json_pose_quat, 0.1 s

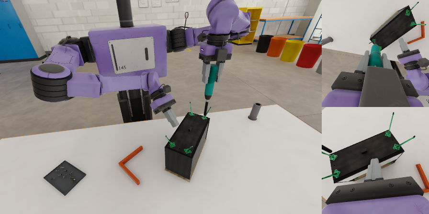R 399 92 932, 67 27 -69, 42 -91 5, 0. L 399 237 1108, 1 0 -100, -15 -99 0, 36. Base. Camera 824 -102 1334, -79 25 -56, 33 94 -4
{"right": {"position": [0.399, 0.092, 0.932], "rotation": [0.061, -0.896, -0.209, -0.387], "gripper": 0.000}, "left": {"position": [0.399, 0.237, 1.108], "rotation": [0.001, 0.997, -0.078, 0.005], "gripper": 0.036}, "base": [0.000, 0.000, 0.000]}

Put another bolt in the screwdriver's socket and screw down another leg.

{"right": {"position": [0.391, 0.016, 0.914], "rotation": [-0.015, -0.942, -0.152, -0.299]}, "left": {"position": [0.399, 0.237, 1.109], "gripper": 0.000}}
